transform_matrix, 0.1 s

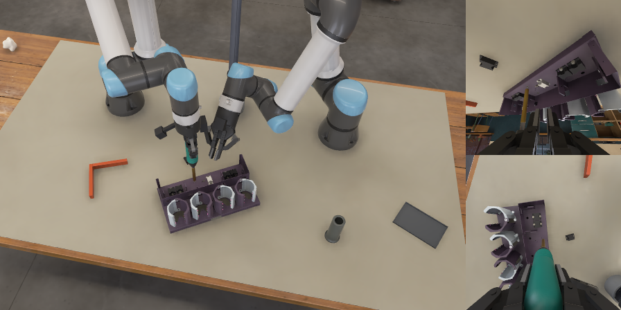R 378 -52 972, -1 1 -100, -91 -43 1, 36. L 314 7 877, 69 -17 -70, 24 97 0, 10. Camera 1122 219 2011, -58 -11 -81, -19 98 0
right matrix: 0.425 -0.905 -0.015 0.378 -0.905 -0.425 0.009 -0.052 -0.015 0.009 -1.000 0.972; gripper: 0.036
left matrix: -0.683 0.242 0.689 0.314 0.169 0.970 -0.173 0.007 -0.711 -0.002 -0.704 0.877; gripper: 0.010

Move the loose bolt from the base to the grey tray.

right matrix: 0.425 -0.905 -0.014 0.378 -0.905 -0.425 0.009 -0.052 -0.014 0.009 -1.000 0.994; gripper: 0.026
